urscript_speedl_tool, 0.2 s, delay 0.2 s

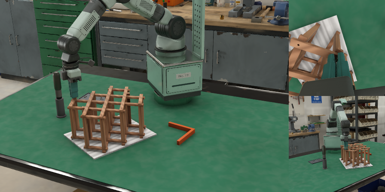R -327 708 1684, 0 100 0, -49 0 87, 6. Camera 896, -1 40 92, 100 3 0

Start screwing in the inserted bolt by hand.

speedl(in_tool([0.000, 0.000, 0.000, 0.03, -0.03, 1.76]), a=5)
rq_move(255)
